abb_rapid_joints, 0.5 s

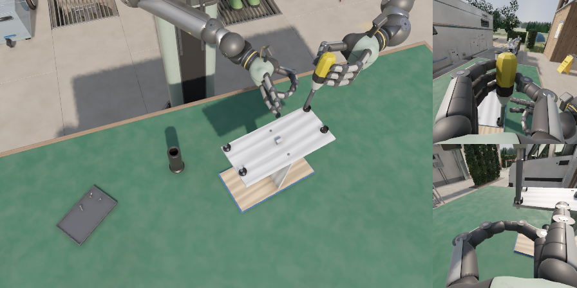R joints -25 -6 -44 101 12 0 70, 416 172 949, 86 50 -13, 50 -86 0, 0, tips 0 -8 128, 23 89 140, 0 4 130, -23 78 145. L joints 51 77 -89 109 13 46 152, 480 181 1112, 25 -97 1, -97 -25 0, 27, tips 0 24 145, 23 -21 146, 0 -20 146, -23 -20 147. Torso joints 841. Base. Camera 863 -233 1634, -46 18 -87, 33 94 2
T_ROB_R: MoveAbsJ [-24.7,-6.0,-44.1,101.2,11.9,-0.4,70.3], vmax, fine, tool0;
T_ROB_R: g_MoveTo 0.0;
T_ROB_R: Set_thumb [0.0,-8.3,128.4];
T_ROB_R: Set_index [23.0,88.8,140.2];
T_ROB_R: Set_middle [0.0,4.4,130.3];
T_ROB_R: Set_ring [-23.0,78.0,144.9];
T_ROB_L: MoveAbsJ [51.3,77.2,-88.7,109.2,13.2,45.8,152.4], vmax, fine, tool0;
T_ROB_L: g_MoveTo 26.6;
T_ROB_L: Set_thumb [0.0,24.0,144.5];
T_ROB_L: Set_index [23.0,-20.6,146.3];
T_ROB_L: Set_middle [0.0,-20.3,146.4];
T_ROB_L: Set_ring [-23.0,-19.9,146.9];
Set_torso [841.3];
Set_base [0.0,0.0,0.0];

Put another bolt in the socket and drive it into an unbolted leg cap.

T_ROB_R: Set_thumb [0.0,-4.9,126.2];
T_ROB_R: Set_index [23.0,89.3,140.1];
T_ROB_R: Set_middle [0.0,-3.8,125.3];
T_ROB_R: Set_ring [-23.0,78.1,145.1];
T_ROB_L: MoveAbsJ [51.3,77.2,-88.6,109.2,13.1,45.8,152.4], vmax, fine, tool0;
T_ROB_L: g_MoveTo 12.1;
T_ROB_L: Set_thumb [0.0,-0.2,135.3];
T_ROB_L: Set_index [23.0,-7.4,142.0];
T_ROB_L: Set_middle [0.0,-7.4,141.5];
T_ROB_L: Set_ring [-23.0,-6.8,142.7];
